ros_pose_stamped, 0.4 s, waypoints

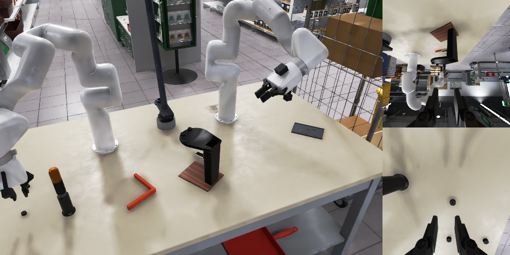R 370 -654 112, -1 3 -100, 6 -100 -3, 30. L 446 279 340, 0 -86 -50, 100 0 0, 28. Camera 1282 -328 856, -78 29 -55, 36 93 -3
right_pose: {position: {x: 0.3700, y: -0.6540, z: 0.1124}, orientation: {x: -0.999, y: -0.028, z: 0.004, w: 0.017}}
right_gripper: {position: 0.0301}
left_pose: {position: {x: 0.4464, y: 0.2789, z: 0.3397}, orientation: {x: 0.612, y: 0.615, z: -0.353, w: 0.351}}
left_gripper: {position: 0.0278}

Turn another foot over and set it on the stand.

right_pose: {position: {x: 0.3701, y: -0.6691, z: 0.0559}, orientation: {x: -1.000, y: -0.004, z: 0.001, w: 0.002}}
left_pose: {position: {x: 0.4464, y: 0.2790, z: 0.3398}, orientation: {x: 0.612, y: 0.615, z: -0.353, w: 0.351}}
